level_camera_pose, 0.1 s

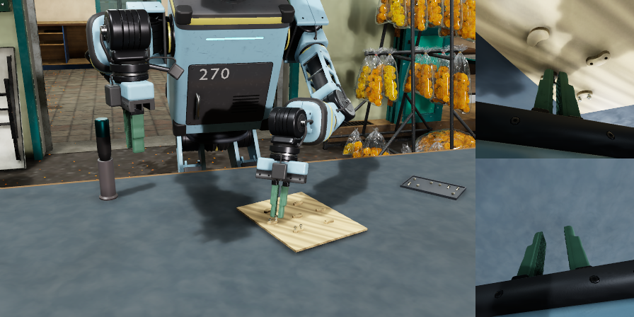R -193 275 888, 0 100 -1, 50 -1 -87, 26. L 91 484 1032, -11 94 -31, 96 2 -28, 6. Base. Camera 513, 0 32 95, 100 0 0
R452569472500600499550499413026 L523621508489594469596502472006 B500500500

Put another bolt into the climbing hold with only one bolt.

L523622508489594469596502472006
